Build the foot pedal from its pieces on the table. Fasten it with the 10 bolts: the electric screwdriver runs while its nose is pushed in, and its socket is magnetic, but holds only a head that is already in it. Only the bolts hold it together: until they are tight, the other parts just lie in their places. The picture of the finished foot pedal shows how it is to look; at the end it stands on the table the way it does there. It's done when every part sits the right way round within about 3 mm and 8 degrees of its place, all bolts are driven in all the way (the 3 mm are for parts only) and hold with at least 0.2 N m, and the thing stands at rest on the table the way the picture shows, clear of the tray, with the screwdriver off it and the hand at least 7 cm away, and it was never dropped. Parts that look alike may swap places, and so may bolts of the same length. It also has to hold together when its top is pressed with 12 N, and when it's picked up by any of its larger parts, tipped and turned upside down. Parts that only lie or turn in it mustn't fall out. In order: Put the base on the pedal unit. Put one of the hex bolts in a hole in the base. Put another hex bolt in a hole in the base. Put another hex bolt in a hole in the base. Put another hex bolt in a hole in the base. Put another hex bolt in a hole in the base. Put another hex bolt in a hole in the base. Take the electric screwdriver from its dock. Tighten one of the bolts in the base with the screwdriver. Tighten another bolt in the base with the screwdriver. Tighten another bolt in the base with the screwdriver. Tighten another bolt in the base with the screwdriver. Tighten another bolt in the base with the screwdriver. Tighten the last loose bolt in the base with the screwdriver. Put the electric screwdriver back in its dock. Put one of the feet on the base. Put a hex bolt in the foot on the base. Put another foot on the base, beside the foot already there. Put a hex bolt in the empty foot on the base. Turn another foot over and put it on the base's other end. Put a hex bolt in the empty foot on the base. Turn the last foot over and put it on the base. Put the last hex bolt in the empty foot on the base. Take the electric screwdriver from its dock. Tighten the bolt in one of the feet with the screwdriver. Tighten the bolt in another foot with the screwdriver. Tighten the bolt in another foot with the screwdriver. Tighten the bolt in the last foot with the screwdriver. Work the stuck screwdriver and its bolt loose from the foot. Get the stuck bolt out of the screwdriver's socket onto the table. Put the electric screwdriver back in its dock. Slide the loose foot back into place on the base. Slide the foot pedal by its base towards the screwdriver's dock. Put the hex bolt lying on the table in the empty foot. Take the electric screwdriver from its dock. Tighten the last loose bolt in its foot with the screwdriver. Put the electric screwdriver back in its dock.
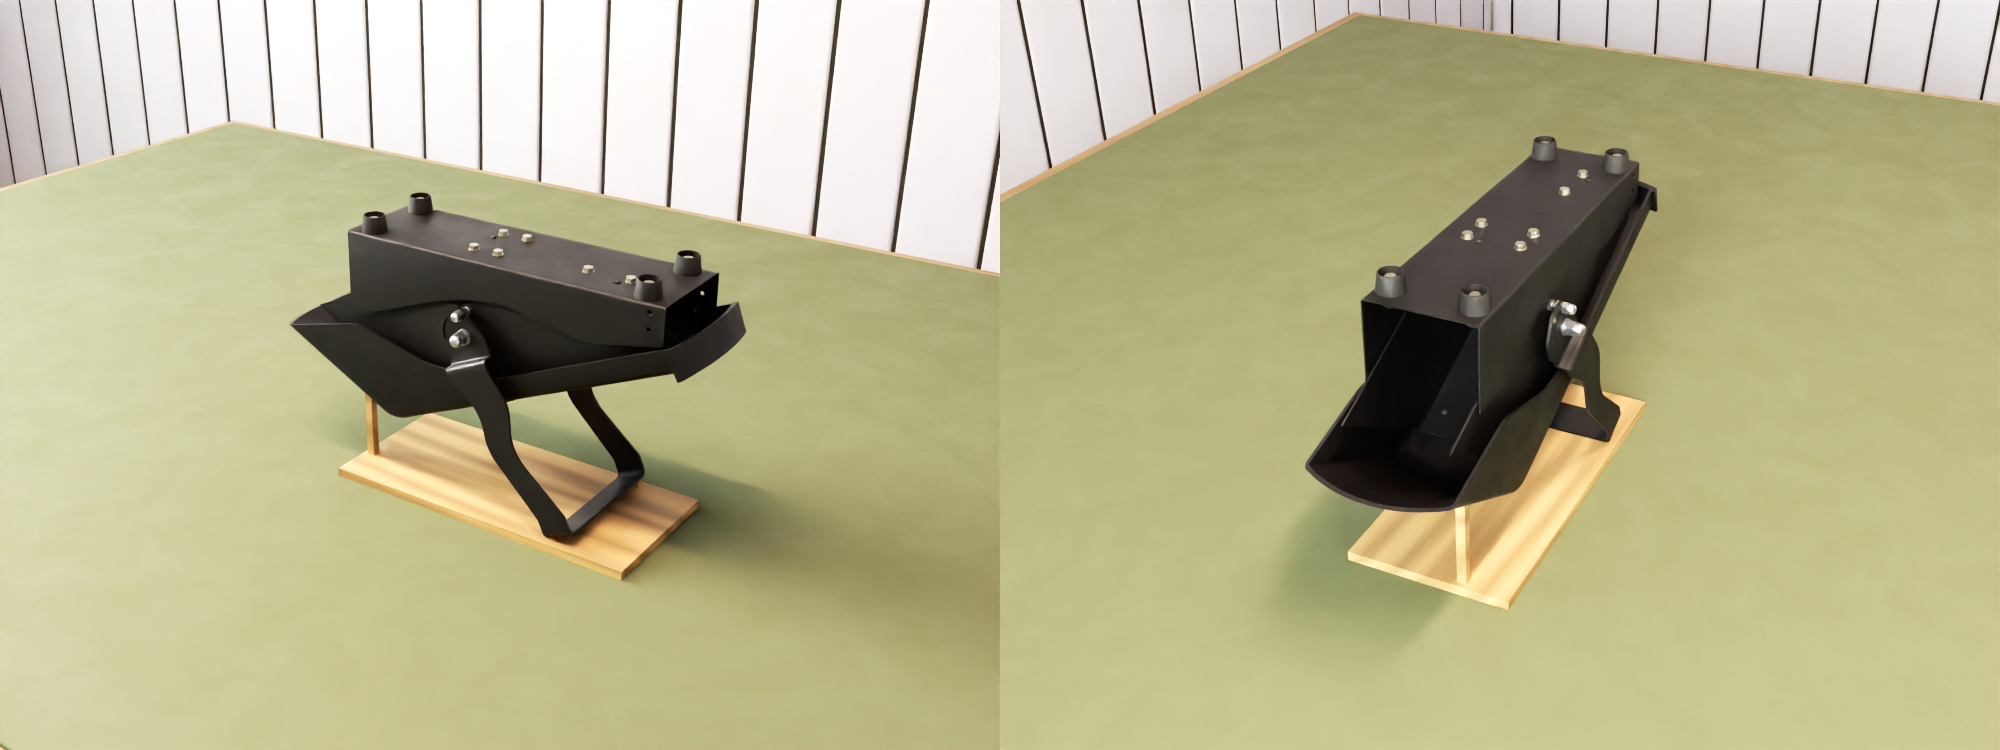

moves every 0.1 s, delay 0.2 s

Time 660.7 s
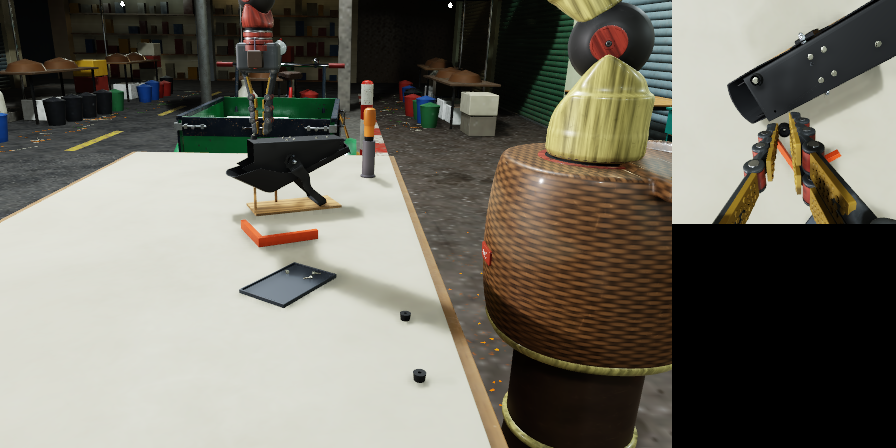C518 R454546572502600496600498494013e540427527

R500504501
hold
hold
hold
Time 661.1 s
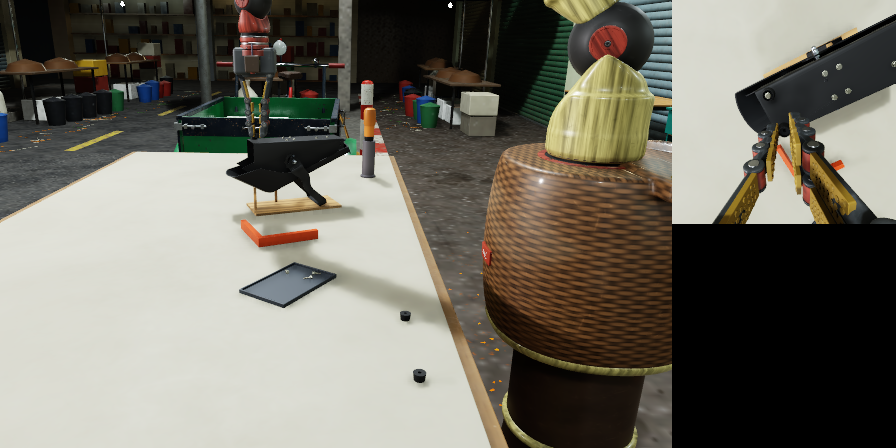C518 R452548575501600497600499497013e538431530

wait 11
R501499499
R501501498
R502503498
R502504498
R502503499
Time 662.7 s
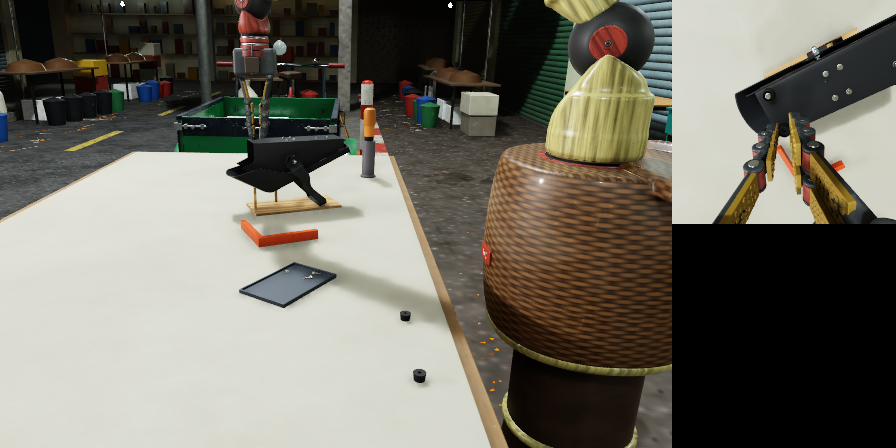C518 R452549575501600497600499497013e538432530

R501502499
R501501499
hold
R501500499
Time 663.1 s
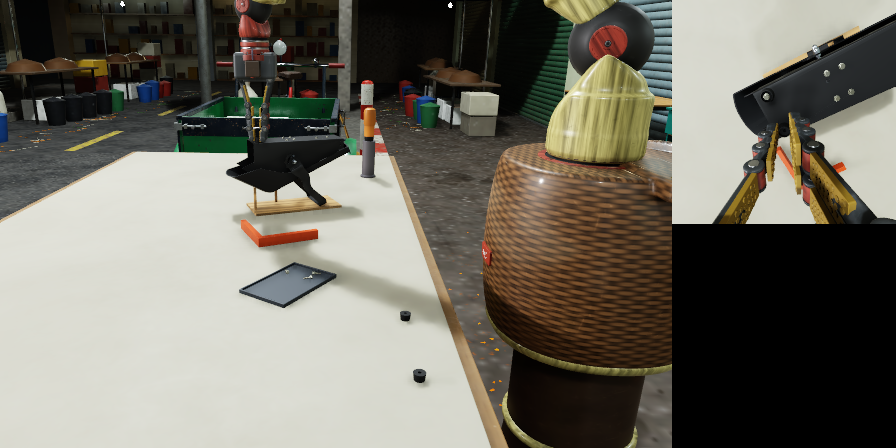C518 R452551575501600497600499497013e537432530

R501501499
R501498499
hold
hold
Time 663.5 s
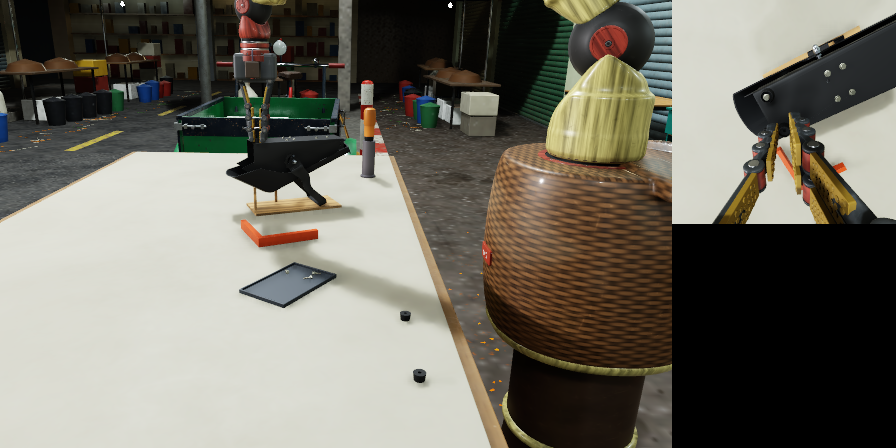C518 R452551575501600497600499497013e537433530

hold
hold
hold
hold
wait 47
